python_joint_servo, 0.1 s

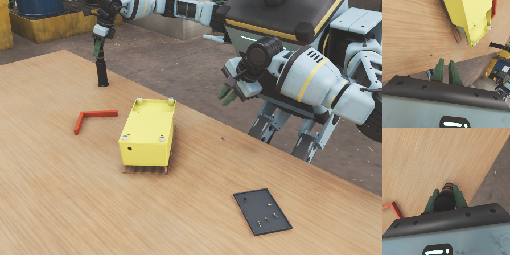R joints 138 101 -96 104 -107 89 -126, 392 -653 147, 21 -28 -94, -79 -62 0, 33. L joints 110 42 -67 126 -85 72 77, 407 44 180, 1 -58 -82, -11 -81 57, 13. Torso joints 329. Base. Camera 1160 668 656, -61 -61 -51, -71 70 0
right.servo_j([2.417, 1.761, -1.678, 1.817, -1.868, 1.545, -2.202])
right.gripper.move(0.033)
left.servo_j([1.926, 0.727, -1.167, 2.206, -1.480, 1.257, 1.343])
left.gripper.move(0.013)
torso.move(0.329)
base.move(0.000, 0.000, 0.000)

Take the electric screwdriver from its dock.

right.servo_j([2.417, 1.762, -1.679, 1.817, -1.865, 1.542, -2.201])
right.gripper.move(0.000)
left.servo_j([1.966, 0.621, -1.269, 2.220, -1.565, 1.349, 1.687])
left.gripper.move(0.009)
